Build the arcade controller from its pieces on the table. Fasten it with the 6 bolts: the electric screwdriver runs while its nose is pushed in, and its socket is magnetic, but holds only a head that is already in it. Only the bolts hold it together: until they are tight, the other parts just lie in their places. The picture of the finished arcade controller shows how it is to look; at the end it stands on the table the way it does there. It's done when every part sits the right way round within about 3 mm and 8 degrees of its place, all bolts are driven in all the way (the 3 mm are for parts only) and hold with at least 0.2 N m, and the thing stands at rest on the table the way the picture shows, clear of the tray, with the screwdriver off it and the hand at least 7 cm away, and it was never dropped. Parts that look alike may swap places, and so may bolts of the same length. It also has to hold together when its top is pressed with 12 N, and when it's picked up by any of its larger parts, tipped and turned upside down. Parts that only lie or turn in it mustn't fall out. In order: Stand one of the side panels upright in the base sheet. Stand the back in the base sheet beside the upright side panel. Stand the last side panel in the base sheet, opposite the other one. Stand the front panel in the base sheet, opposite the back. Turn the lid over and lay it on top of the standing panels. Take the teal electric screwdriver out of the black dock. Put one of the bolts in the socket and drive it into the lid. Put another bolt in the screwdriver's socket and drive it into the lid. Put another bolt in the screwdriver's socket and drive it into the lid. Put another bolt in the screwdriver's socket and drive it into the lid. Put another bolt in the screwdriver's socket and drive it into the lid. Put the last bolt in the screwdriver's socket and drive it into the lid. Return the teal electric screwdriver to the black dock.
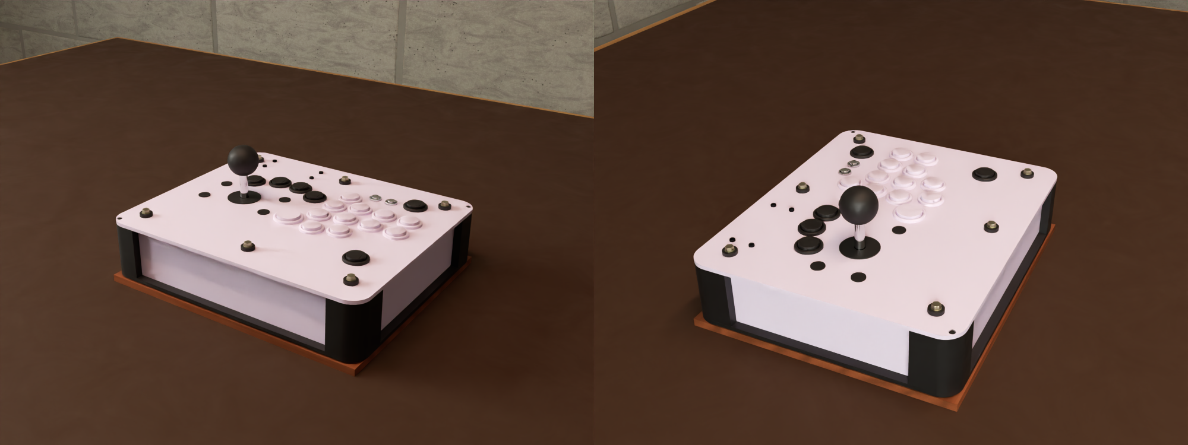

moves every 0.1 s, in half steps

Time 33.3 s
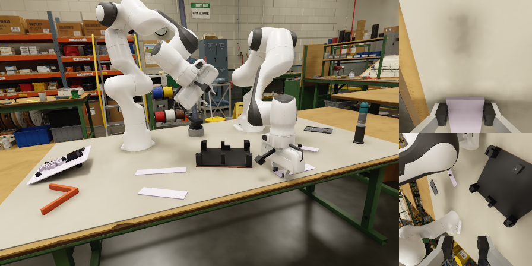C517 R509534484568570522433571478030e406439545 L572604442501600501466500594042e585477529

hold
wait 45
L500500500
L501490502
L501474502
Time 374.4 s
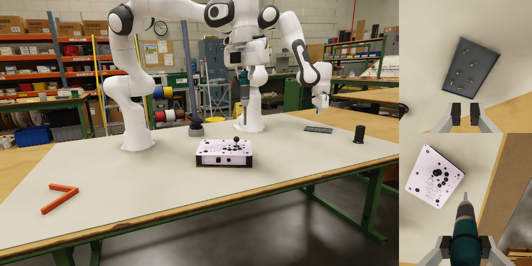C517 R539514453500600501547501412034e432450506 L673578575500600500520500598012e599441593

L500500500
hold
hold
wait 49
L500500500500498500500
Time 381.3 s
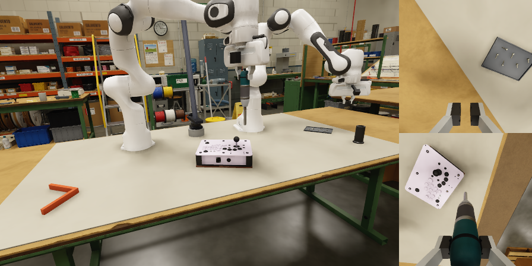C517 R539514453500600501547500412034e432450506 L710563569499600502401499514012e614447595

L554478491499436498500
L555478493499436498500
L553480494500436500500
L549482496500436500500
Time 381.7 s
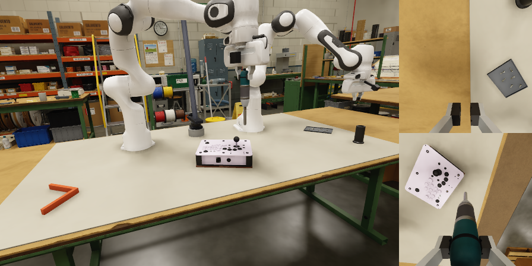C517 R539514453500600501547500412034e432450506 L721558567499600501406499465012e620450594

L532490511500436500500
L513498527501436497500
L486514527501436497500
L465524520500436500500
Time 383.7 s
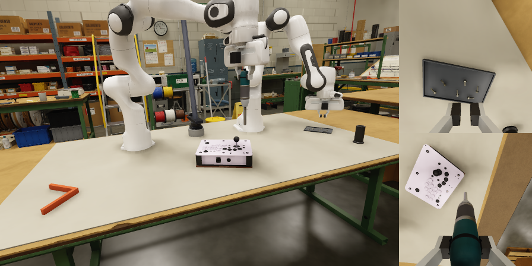C517 R539514453500600501547501412034e432450506 L680586580501600499595499469012e611446591

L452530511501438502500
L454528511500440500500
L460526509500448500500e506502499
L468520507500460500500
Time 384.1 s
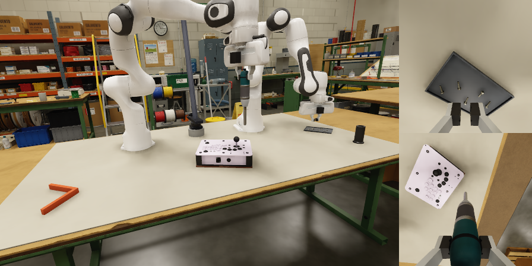C517 R539514453500600501547501412034e432450506 L672591582501600499600499507012e611446590

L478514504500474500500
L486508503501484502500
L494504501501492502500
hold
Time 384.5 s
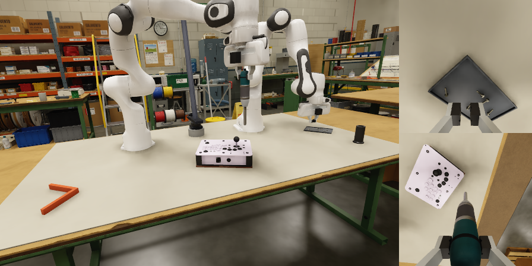C517 R539514453500600501547501412034e432450506 L669593583501600500598499522012e612446590

hold
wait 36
L501500497500502500500
L508500494500510500500
L518500487500520500500
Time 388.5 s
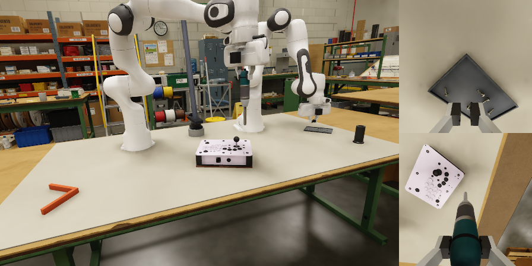C517 R539514453500600501547501412034e432450506 L669593582500600500598500518012e613447590

L532500480500536500500
L545498473500548500500
L551498468500556500500
L551498468499554498500
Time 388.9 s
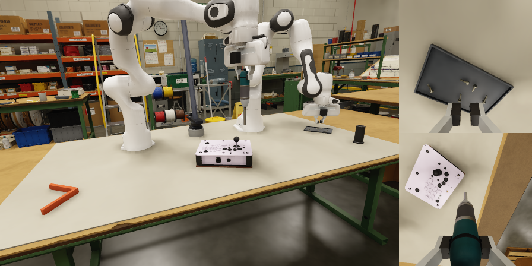C517 R539514453500600501547500412034e432450506 L676593577500600500600500491012e617449589

L544500472499546498500
L533500477500536500500
L520500486500524500500
L512498492499512498500
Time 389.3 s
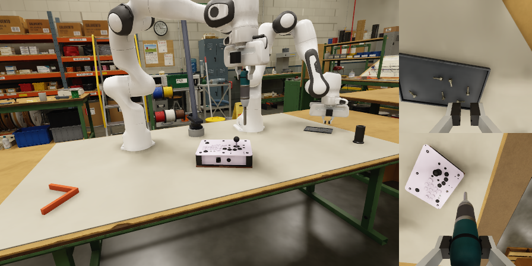C517 R539514453500600501547500412034e432450506 L685593572500600500591500459012e620451588

hold
hold
L500500500500500500500
hold
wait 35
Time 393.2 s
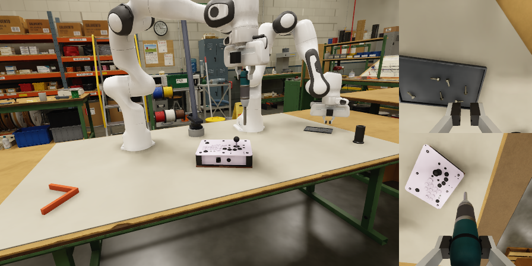C517 R539514453500600501547501412034e432450506 L685592571500600499590500456012e620451588

L500506500
L500514500
L500524500
L502534499
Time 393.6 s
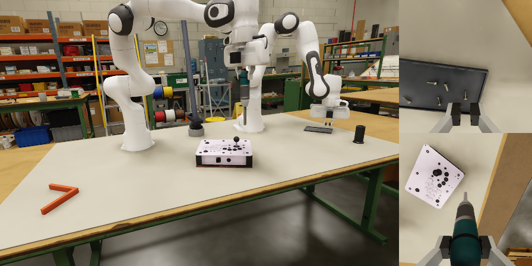C517 R539514453500600501547500412034e432450506 L686596571500600499590500456012e623452587

L500534500e531522500
L500526500
L500514500
L499508498
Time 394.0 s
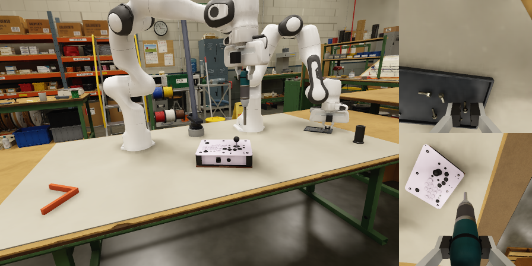C517 R539514453500600501547501412034e432450506 L685601571500600500590500456012e628456587

L500504500
L500504500
hold
L500502500
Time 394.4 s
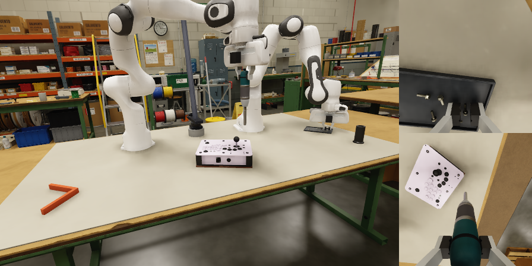C517 R539514453500600501547501412034e432450506 L685602571500600499590500456012e628457587

L500502500
hold
L500502500
L500502500
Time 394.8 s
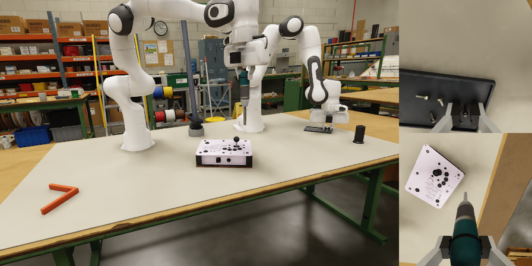C517 R539514453500600501547501412034e432450506 L685602571500600499590500456012e629457587

L500504500
hold
hold
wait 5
L500500500500500500488
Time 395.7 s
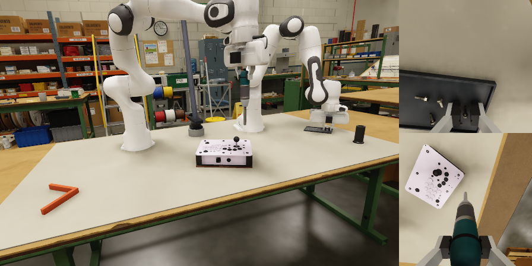C517 R539514453500600501547501412034e432450506 L685603571500600499590500456012e629457586

hold
hold
hold
hold
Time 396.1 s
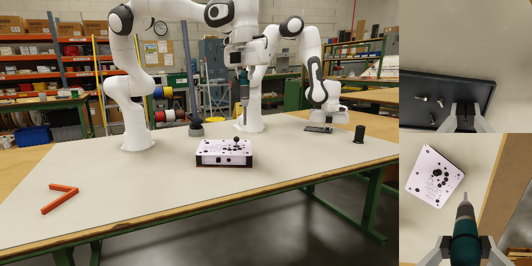C517 R539514453500600501547501412034e432450506 L685603571500600499590500456002e629457586

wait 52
L500496500
L500484500
L499466498
L495440494498502501500
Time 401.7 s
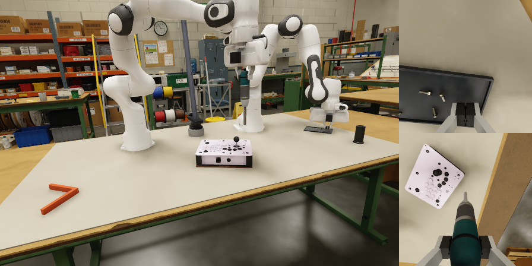C517 R539514453500600501547501412034e432450506 L685600571500600499590499456002e626455587

L483424484499506503500
L464420469500512504500
L448424454500516504500
L443424448500518504500
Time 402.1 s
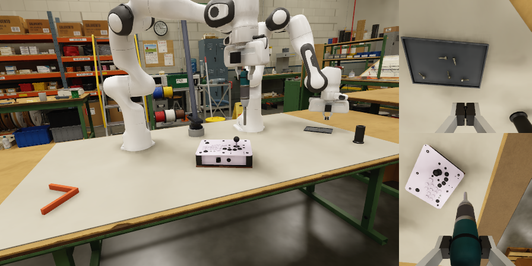C517 R539514453500600501547501412034e432450506 L679583565499600499586500450002e609445589

L443424448501518506500
L442422451500518509500
L439424450499518512500
L438432446498520514500
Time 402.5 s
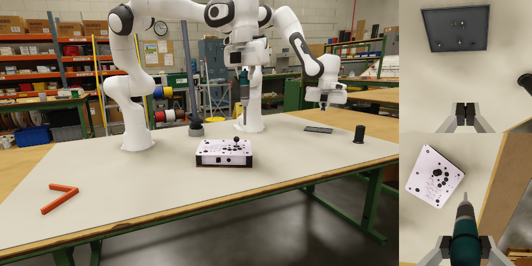C517 R539514453500600501547501412034e432450506 L666567554494600499579504439002e589440591

L431444441498520514500
L423458435497518517500
L419470431497518517500
L420484428496520520500
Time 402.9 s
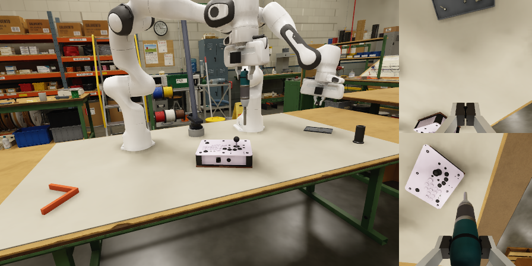C517 R539514453500600501547501412034e432450506 L651557541483599499569511429002e577439594

L419494426496520520500
L419498426495518521500
L419498426493516521500
L417500427494516523500
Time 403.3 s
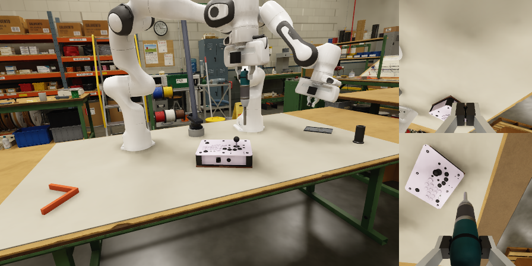C517 R539514453500600501547501412034e432450506 L634556526470595499557517420002e577439592

L415500428494518523500
L415502428492518524500
L416502425491516527500
L414500426491514527500
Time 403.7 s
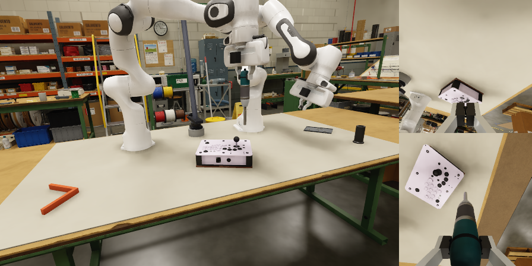C517 R539514453500600501547501412034e432450506 L616556511454589500543522412002e582439587

L414498426491514527500
L417500427490514529500
L418502429488514530500
L420502428486514531500
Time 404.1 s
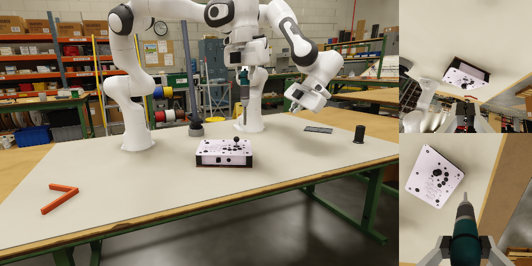C517 R539514453500600501547501412034e432450506 L598556496438578500528523407002e588442579

L419502426487512533500
L420504428487512533500e546526444
L418506429486510534500
L417508427485510537500
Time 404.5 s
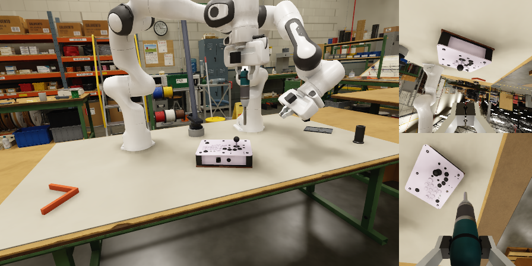C517 R539514453500600501547500412034e432450506 L581556480422562501514519403002e596447567

L416512425485508537500
L417518427486506538500
L415522428484506539500
L419524431484506539500
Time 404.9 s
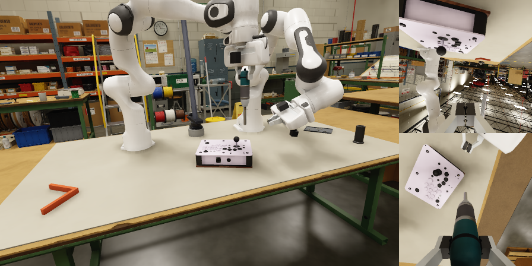C517 R539514453500600501547500412034e432450506 L564560465408539501503510401002e606458552

L420524437485504537500
L424520446487502533500
L429516459490502525500
L438508479
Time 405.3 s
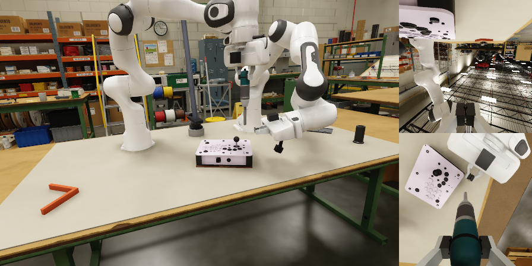C517 R539514453500600501547500412034e432450506 L548564454402517503498501400002e611473539

L448502494498498505500
L462498499
L478500500
L491500500
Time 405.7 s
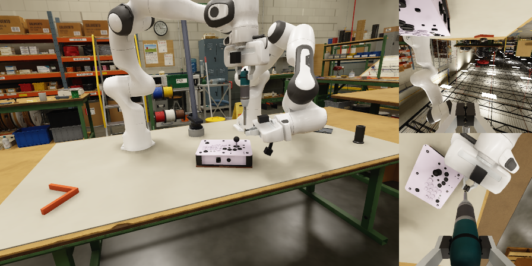C517 R539514453500600501547501412034e432450506 L539564453401515502498500400002e609474538

hold
hold
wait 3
Re507498510
Re511496517
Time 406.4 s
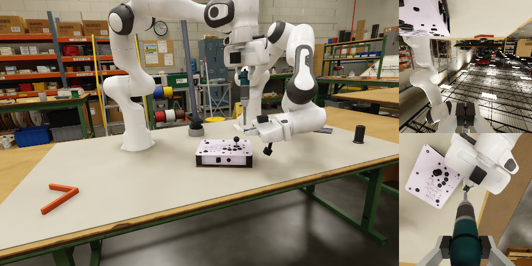C517 R539514453500600501547501412034e432450507 L539564453401515502498500400002e609474538

Re512494521
Re512496521
hold
hold
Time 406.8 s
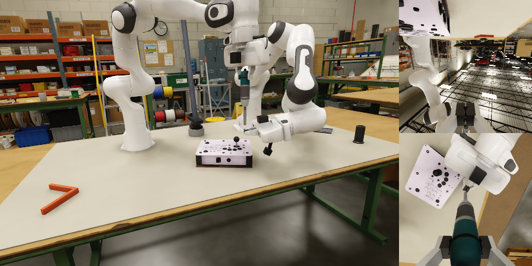C517 R539514452500600501547501412034e434449510 L539564453401515502498500400002e609474538

hold
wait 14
L500498500503500501500
L502496499507500501500
L503496501513500500500
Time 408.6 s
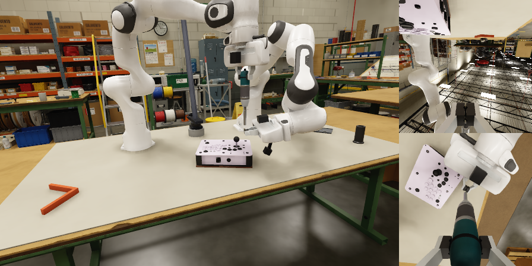C517 R539514453500600501547501412034e434449510 L539563453401514502498503400002e609474538

L501494502518502500500
L500492500522502500500
L500490500522500500500
L502490499518500500500
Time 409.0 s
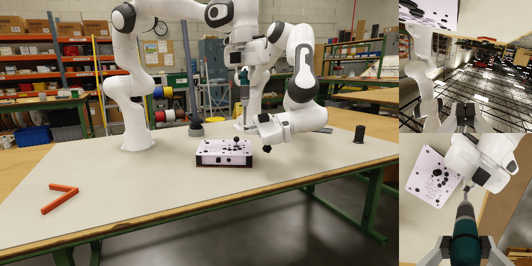C517 R539514453500600501547501412034e434449510 L539562453401514505498518402002e608474537

L500492500513500500500
L500496500509500500500
L498494501
hold
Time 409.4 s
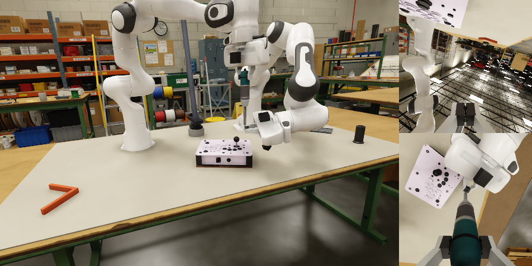C517 R539514453500600501547501412034e434449510 L539560453401514506498525403002e608473538

L500494500
L501496502
L499496503
L500496504
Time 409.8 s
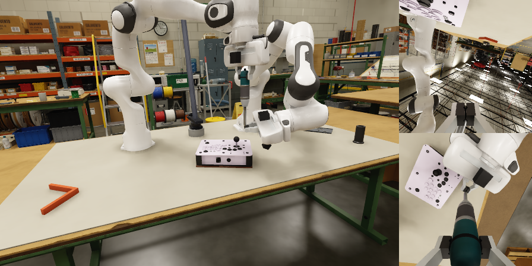C517 R539514453500600501547501412034e434449510 L539559453401514506498525403002e607473538

hold
L501498502498500501500
L498500501492500502500
L500500500485500501500
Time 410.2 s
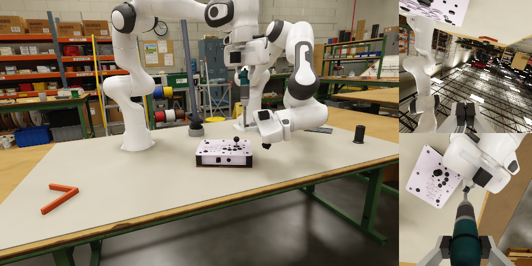C517 R539513453500600501547501412034e434449510 L539559454401514505498523403002e608472539

L501500497480500501500
L501498497479500499500
L499498498480500501500e508502503
L500498496482500500500
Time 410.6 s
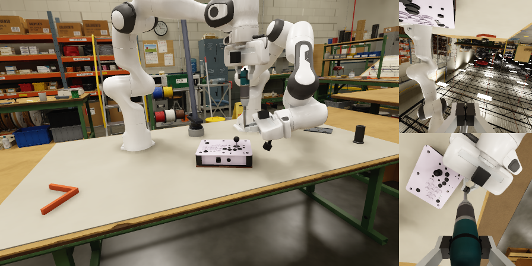C517 R539513453500600501547501412034e434449510 L539559453401514503498508400002e608472539

L500500496487500500500
L501496497491500500500
L502498499494500501500
L499494498
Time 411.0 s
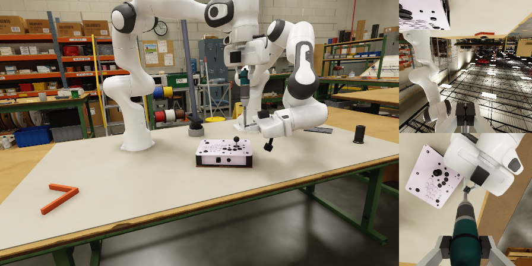C517 R539513453500600501547501412034e434449510 L540559453401514502498500400002e609472539

L497492499
L499488498
L502488499
L502490499
